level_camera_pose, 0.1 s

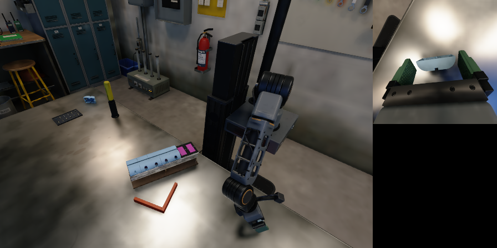R 265 675 338, 53 85 5, 10 0 -99, 94. Base. Camera 1476, 1 62 79, 100 -2 0
R566669335553585505510500401094 B500500500

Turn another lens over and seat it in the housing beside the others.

R566670335566575506510499401094
